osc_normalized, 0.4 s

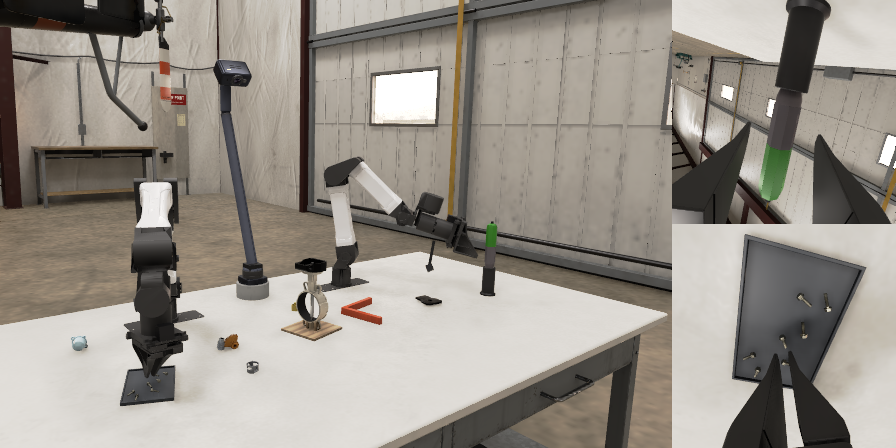R 419 -469 37, 6 -2 -100, -3 100 -2, 10. L 373 577 131, 69 66 -28, -69 72 -1, 62. Camera 1438 -815 511, -77 61 -17, 62 79 2

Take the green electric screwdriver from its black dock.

[0.000, 0.000, 0.000, 0.000, 0.000, 0.000, 0.73, 0.008, 0.011, 0.024, 0.018, -0.029, 0.005, -0.65]
